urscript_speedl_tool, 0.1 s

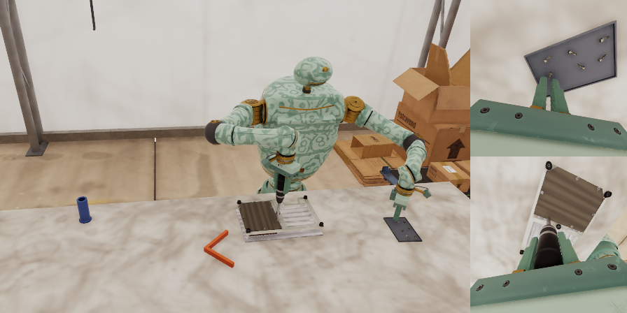R 208 814 1224, 0 100 0, -70 0 71, 34. L 712 982 1297, 0 100 0, -48 0 -88, 8. Base. Camera 1013, 2 49 87, 100 -4 0

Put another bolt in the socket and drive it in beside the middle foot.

speedl(in_tool([0.000, 0.000, 0.000, 0.00, 0.00, 0.00]), a=5) # right
rq_move(255) # right
speedl(in_tool([0.000, 0.000, 0.000, 0.00, 0.00, 0.00]), a=5) # left
rq_move(234) # left
set_base([0.000, 0.000, 0.00])
